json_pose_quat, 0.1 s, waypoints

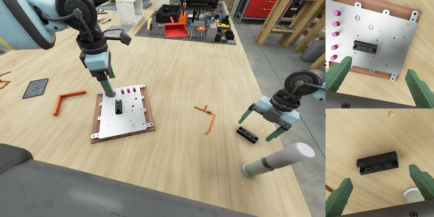R 507 -289 58, -22 14 -97, -56 -83 0, 95. L 490 260 202, 0 0 -100, -90 -43 0, 90. Base. Head 12 52. Camera 207 16 483, 60 13 -79, 21 -98 0
{"right": {"position": [0.507, -0.289, 0.058], "rotation": [0.038, -0.947, 0.293, 0.125], "gripper": 0.095}, "left": {"position": [0.490, 0.260, 0.202], "rotation": [0.001, -0.845, 0.535, -0.001], "gripper": 0.090}, "base": [0.000, 0.000, 0.000], "head": [0.209, 0.909]}

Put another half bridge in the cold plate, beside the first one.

{"right": {"position": [0.506, -0.288, 0.036], "rotation": [0.036, -0.950, 0.285, 0.123]}, "left": {"rotation": [0.002, -0.845, 0.534, 0.002]}, "base": [0.001, -0.001, 0.001], "head": [0.191, 0.907]}
